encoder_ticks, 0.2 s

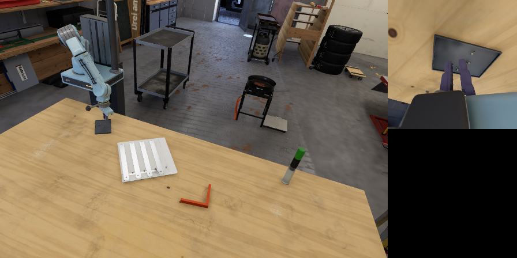R joints -32 59 27 103 -58 36 -71, 382 398 812, 0 0 -100, 46 89 0, 12. Torso joints 575. Base. Camera 1415 1233 1691, -79 -19 -58, -32 94 12
1679,2714,2354,3218,1390,2457,1244,12,575,0,0,2048

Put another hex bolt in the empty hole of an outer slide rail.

1677,2726,2347,3210,1386,2451,1247,12,575,0,0,2048
